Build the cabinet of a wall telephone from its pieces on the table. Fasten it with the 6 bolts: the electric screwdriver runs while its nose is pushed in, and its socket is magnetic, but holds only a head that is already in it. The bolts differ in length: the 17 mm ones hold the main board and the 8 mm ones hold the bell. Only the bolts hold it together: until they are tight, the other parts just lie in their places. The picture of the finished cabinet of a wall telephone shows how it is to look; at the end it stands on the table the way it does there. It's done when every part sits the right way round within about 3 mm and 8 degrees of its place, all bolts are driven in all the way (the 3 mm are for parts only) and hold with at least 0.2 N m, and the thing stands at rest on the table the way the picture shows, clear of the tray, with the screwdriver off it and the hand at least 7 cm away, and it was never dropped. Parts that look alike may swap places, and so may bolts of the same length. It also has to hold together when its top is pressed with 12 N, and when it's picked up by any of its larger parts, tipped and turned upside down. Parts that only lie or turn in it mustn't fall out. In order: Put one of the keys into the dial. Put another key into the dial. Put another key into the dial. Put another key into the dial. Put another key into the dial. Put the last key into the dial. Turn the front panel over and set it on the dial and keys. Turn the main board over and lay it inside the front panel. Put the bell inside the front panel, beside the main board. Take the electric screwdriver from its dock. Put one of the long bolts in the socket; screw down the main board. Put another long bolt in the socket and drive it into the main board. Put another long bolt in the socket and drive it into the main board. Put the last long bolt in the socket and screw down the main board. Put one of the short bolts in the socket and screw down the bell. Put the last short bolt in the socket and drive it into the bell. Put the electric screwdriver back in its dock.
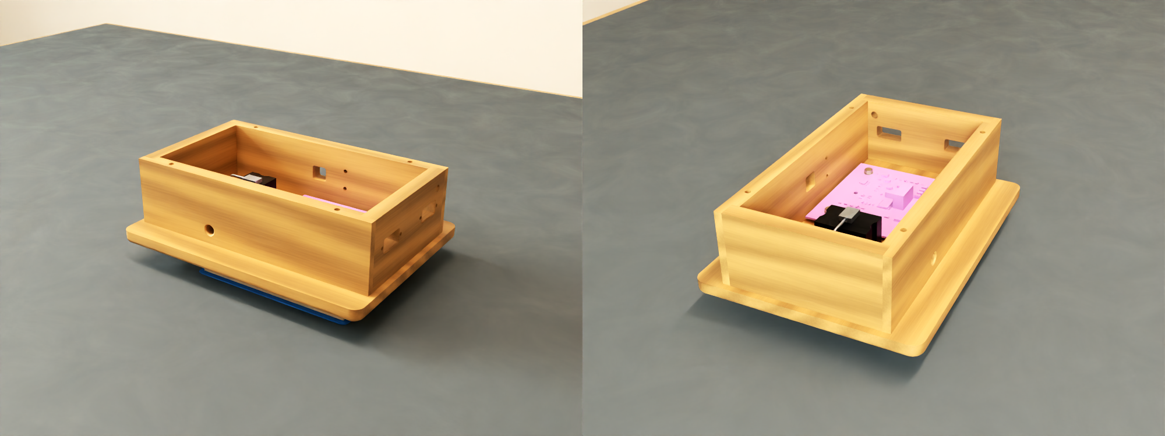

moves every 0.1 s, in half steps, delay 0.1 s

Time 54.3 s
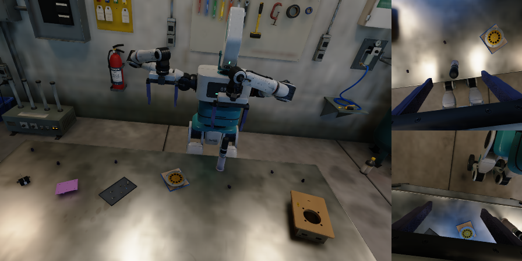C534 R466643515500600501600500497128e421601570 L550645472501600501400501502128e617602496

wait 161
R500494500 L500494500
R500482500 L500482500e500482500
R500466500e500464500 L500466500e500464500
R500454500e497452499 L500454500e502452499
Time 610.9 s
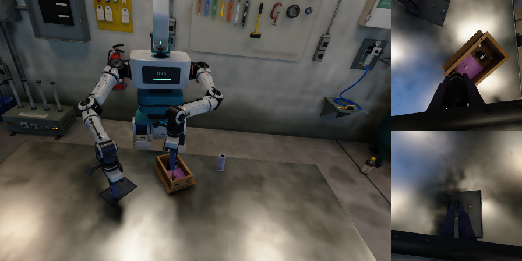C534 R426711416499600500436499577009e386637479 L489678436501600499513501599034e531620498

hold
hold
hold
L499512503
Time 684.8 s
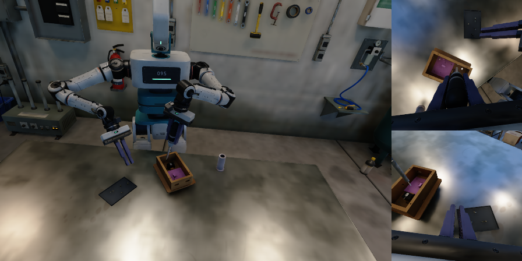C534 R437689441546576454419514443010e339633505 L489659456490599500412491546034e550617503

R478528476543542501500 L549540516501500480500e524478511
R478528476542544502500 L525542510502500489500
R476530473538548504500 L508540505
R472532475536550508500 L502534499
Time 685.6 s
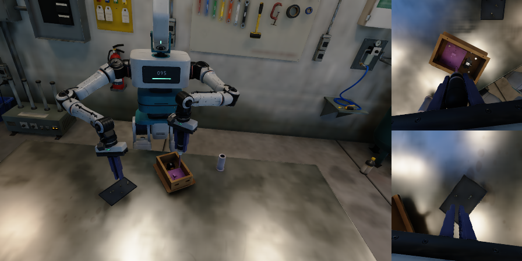C534 R427700430517597480404520518010e355635492 L496672458500600501411500546034e553618505

R475526476526552514500 L500498500
R476528477524552515500
R482532483519540511500
R489534490510524508500
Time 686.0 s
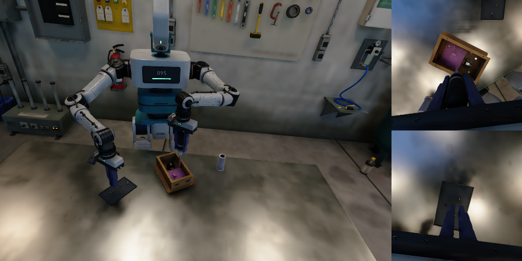C534 R422706425502600497417504556010e368636484 L496672458500600501411500546034e553619505

R492526495503510505500
R496512498
hold
hold
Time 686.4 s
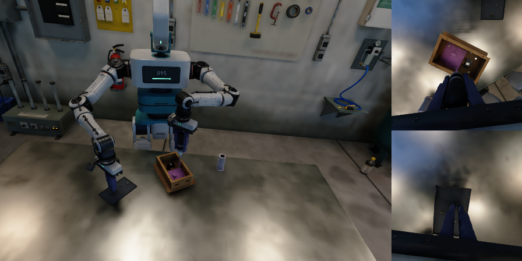C534 R420711424499600500421499561010e374637483 L496672458500600501411500546034e553619505

hold
hold
hold
hold
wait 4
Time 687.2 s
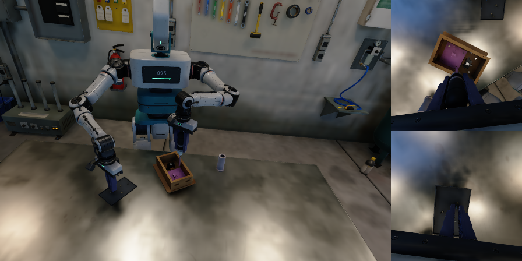C534 R420711424499600500421500561010e373637483 L496672458500600501411500546034e553619505

L499502498
L498508497
L499510498
L499506498
L500504500
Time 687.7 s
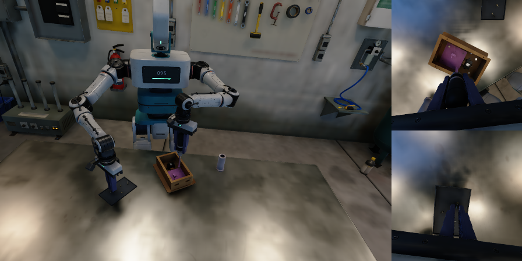C534 R420711424499600500421500561010e373637483 L496674458500600501411500546034e553619505

L500504500
L500504500
L500508500
L500510500
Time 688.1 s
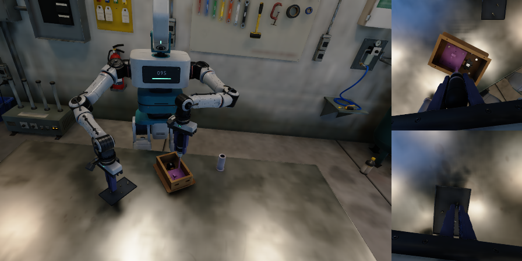C534 R420711424499600499421500561010e373637483 L496675458500600501411500546034e553620505

L500512500
hold
hold
hold
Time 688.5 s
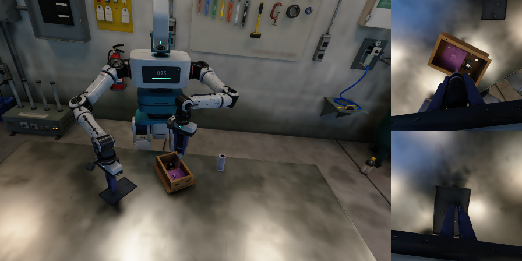C534 R420711424499600499421500561010e373637483 L496675458500600501411500546034e553620505

hold
hold
hold
L501506502
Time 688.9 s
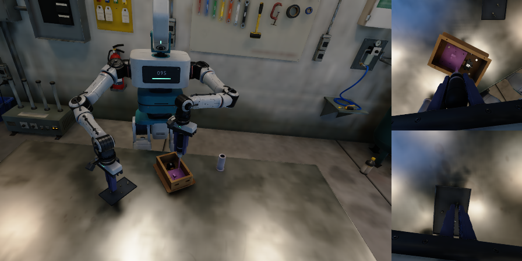C534 R420711424499600500421500561010e373637483 L496675458500600501411500546034e553620505

L502500503
L503496505
hold
hold
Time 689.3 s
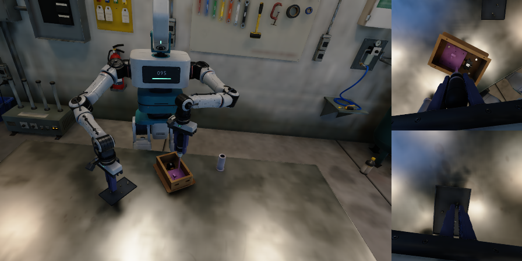C534 R420711424499600500421500561010e373637483 L496675458500600501411500546034e553620506

L501504502
L500506500
L498510501
L498512501
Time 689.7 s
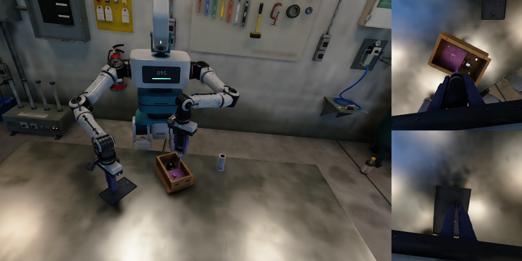C534 R420711424499600500421500561010e373637483 L496675458500600500411500546034e553620506

hold
hold
hold
hold
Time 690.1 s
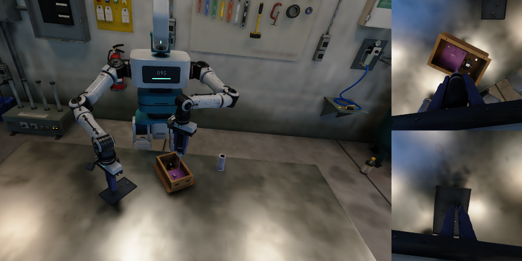C534 R420711424499600499421500561010e373637483 L495675458500600500411500546034e553620506

hold
hold
L501502502
L504496502
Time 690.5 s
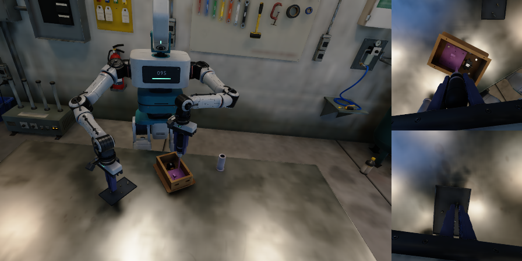C534 R420711424499600500421500561010e373637483 L496675458500600501411500546034e553620506

hold
hold
L503504501
L502508499
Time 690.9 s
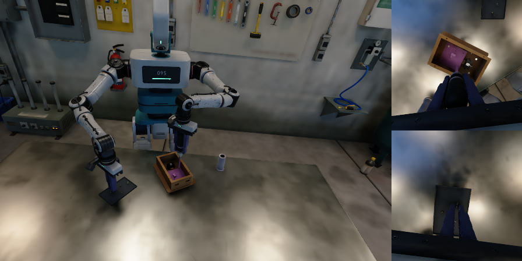C534 R420711424499600500421500561010e373637483 L496675458500600501411499546034e553620506

L500510500
L500510500
L501510502
hold
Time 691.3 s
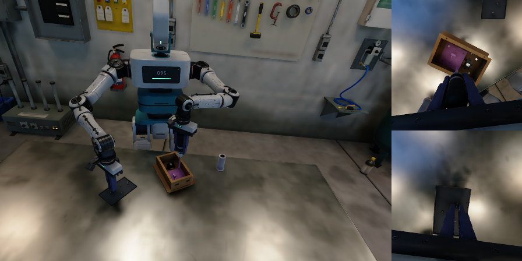C534 R420711424499600499421500561010e373637483 L496675458500600501411500546034e553620506

hold
hold
hold
hold
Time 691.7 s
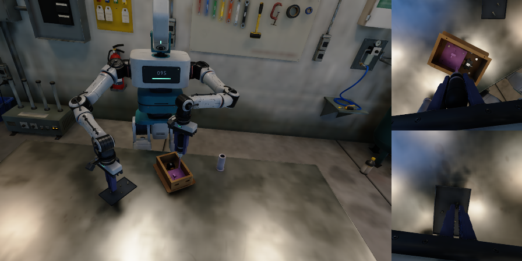C534 R420711424499600499421500561010e373637483 L496675458500600501411500546034e554621506

hold
L498488501
L498482501
L498480501
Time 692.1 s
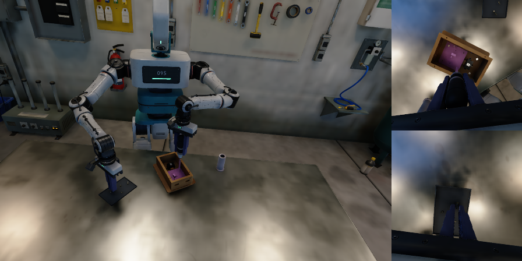C534 R420711424499600500421500561010e373637483 L496676458500600501411500546034e553620506

L501482502
hold
hold
hold
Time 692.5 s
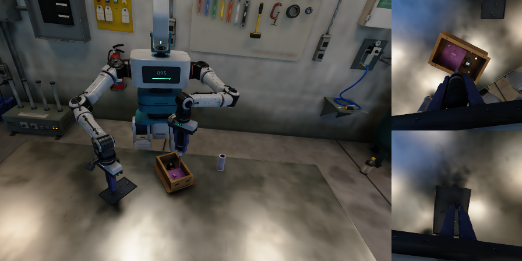C534 R420711424499600500421500561010e373637483 L496673459500600501411500546034e553620506

hold
hold
hold
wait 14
L499498498
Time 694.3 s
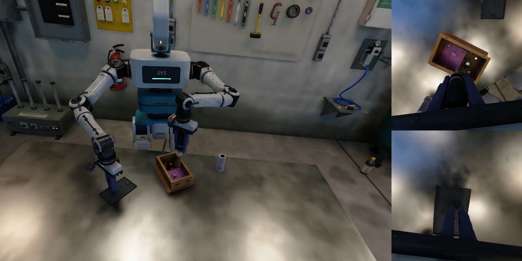C534 R420711424499600500421500561010e373637483 L496673459500600501411500546034e553620506

L499502498
L500506496
L501508497
L502506499
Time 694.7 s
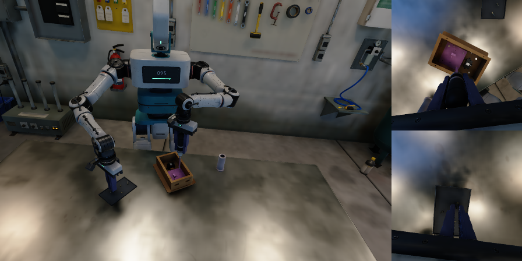C534 R420711424499600500421500561010e373637483 L496674458500600501411500546034e553620506

L500504500499498498500
L498504501
L498506501500500500500
L500508500
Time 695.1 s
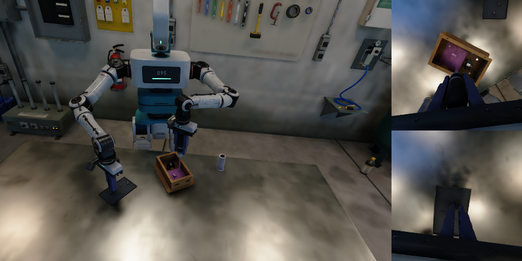C534 R420711424499600500421500561010e373637483 L496675458501600501411501545034e553620506

L500508500
hold
hold
hold
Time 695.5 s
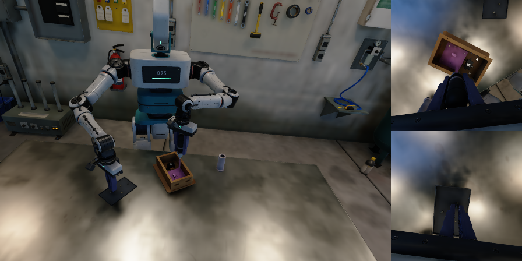C534 R420711424499600499421500561010e373637483 L496676458501600501411500545034e553621506

hold
hold
L498502501
L498496501e503492501
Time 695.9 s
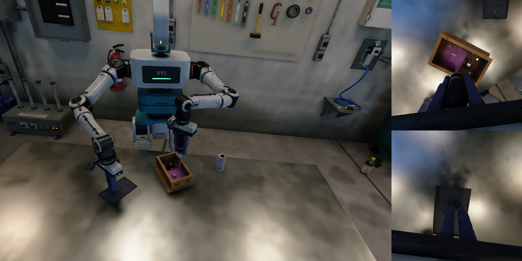C534 R420711424499600500421500561010e373637483 L496676458501600501411501545034e553620505

L498494501
hold
L500500500
L499502498
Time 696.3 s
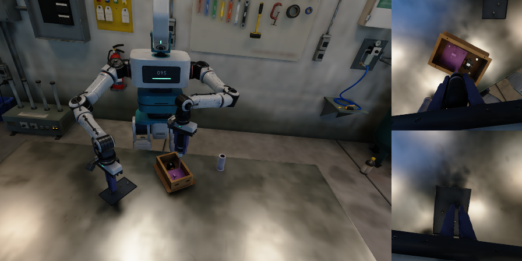C534 R420711424499600500421500561010e374637483 L496675458501600501411500545034e553620506

L499504498
L500506500
hold
L500500500
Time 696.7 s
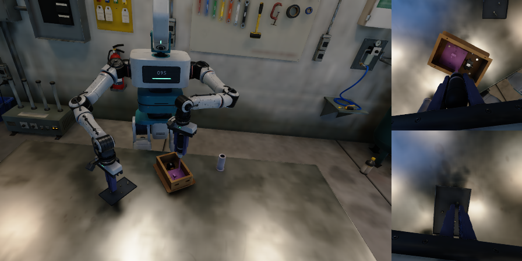C534 R420711424499600500421500561010e374637483 L496677458500600501411500546034e553620506

hold
hold
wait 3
L497500499
L497502499
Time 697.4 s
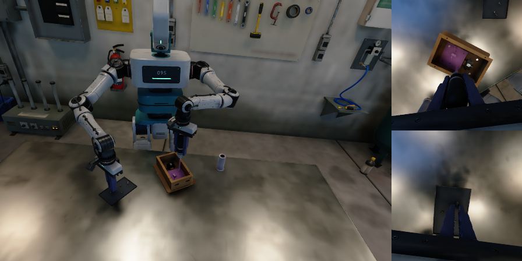C534 R420711424499600500421500561010e374637483 L496677458501600501411500545034e553620506

L501504497
L501502494
L500500500498500501500
L497498507
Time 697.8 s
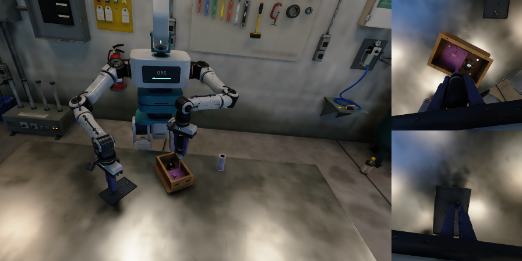C534 R420711424499600500421500561010e374637483 L496678458500600501411500545034e553621506

L495498503
L495498496
L501498497
L506500501
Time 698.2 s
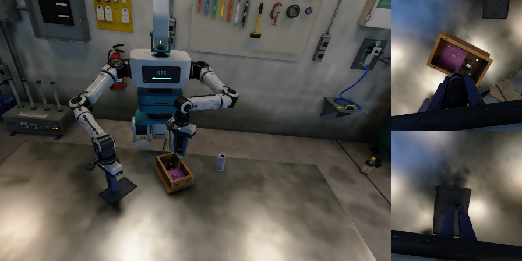C534 R420711424499600500421500561010e374637483 L495678458501600501411500546034e552621505

L500500504
L494500502
hold
L500502500
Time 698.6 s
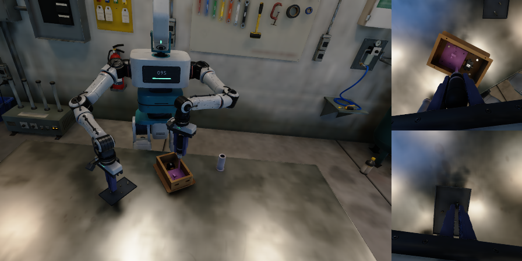C534 R420711424499600500421500561010e374637483 L495678458501600500411501545034e553621506

L502502499
hold
hold
hold
hold
